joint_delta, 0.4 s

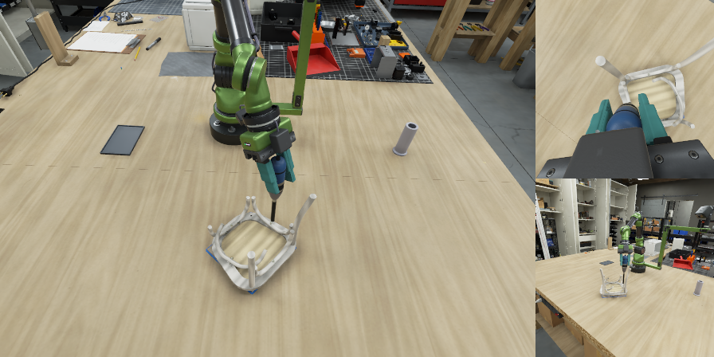R joints 5 11 20 106 0 50 -53, 431 145 210, 31 30 -90, 71 -70 1, 38. Camera 835 110 656, -68 1 -73, -2 100 3

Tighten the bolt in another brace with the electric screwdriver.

R505497500517511485493491
